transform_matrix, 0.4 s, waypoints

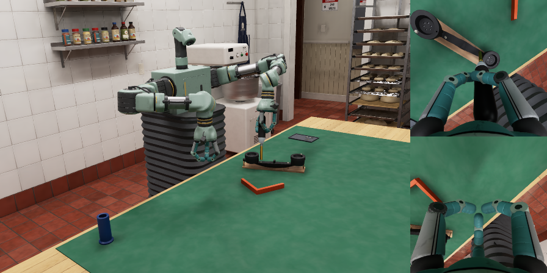R 449 -333 140, -1 0 -100, -100 -9 1, 12, tips 0 -14 132, 12 7 133, -12 7 133. L 498 37 177, 8 -26 -96, -8 -96 26, 29, tips 0 -9 137, -5 -17 143, -42 3 143. Base. Camera 1344 -1369 671, -62 72 -30, 76 64 -5
right matrix: 0.091 -0.996 -0.009 0.449 -0.996 -0.091 -0.001 -0.333 0.000 0.009 -1.000 0.140; gripper: 0.012; thumb: 0.000 -0.014 0.132; index: 0.012 0.007 0.133; middle: -0.012 0.007 0.133
left matrix: 0.993 -0.083 0.081 0.498 -0.059 -0.963 -0.264 0.037 0.100 0.257 -0.961 0.177; gripper: 0.029; thumb: 0.000 -0.009 0.137; index: -0.005 -0.017 0.143; middle: -0.042 0.003 0.143
base: 0.000 0.000 0.000

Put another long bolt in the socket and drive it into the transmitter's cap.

right matrix: 0.091 -0.996 -0.008 0.448 -0.996 -0.091 -0.001 -0.334 0.000 0.008 -1.000 0.141; middle: -0.011 0.007 0.132
left matrix: 0.993 -0.083 0.079 0.497 -0.059 -0.963 -0.264 0.038 0.098 0.257 -0.961 0.205; gripper: 0.015; thumb: 0.000 -0.018 0.129; index: -0.027 0.015 0.114; middle: 0.003 0.001 0.127
base: 0.000 -0.001 0.000
